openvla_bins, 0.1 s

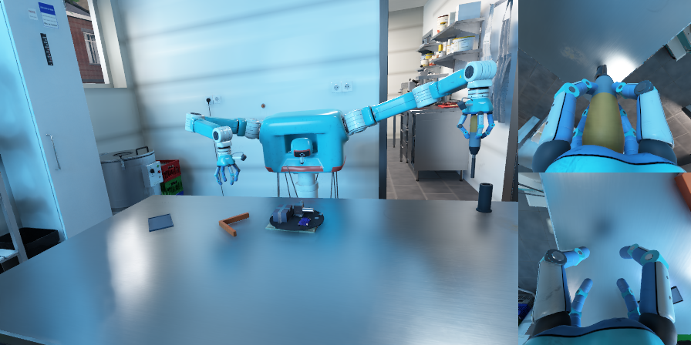R -142 38 1390, 9 96 25, -87 20 -45, 60, tips 0 -37 123, 36 0 123, 0 36 123, -36 0 123. L 749 -128 1045, 6 98 18, -94 0 35, 26, tips 0 22 122, 19 0 121, 0 -18 122, -18 0 122. Base. Camera 483, -9 -97 -24

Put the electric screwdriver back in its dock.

128 128 128 128 128 128 121 128 128 128 128 128 128 128 128 128 128 128 128 140 129 128 128 128 128 24 128 128 128 128 128 128 128 128 128 128 128 128 128 128 128
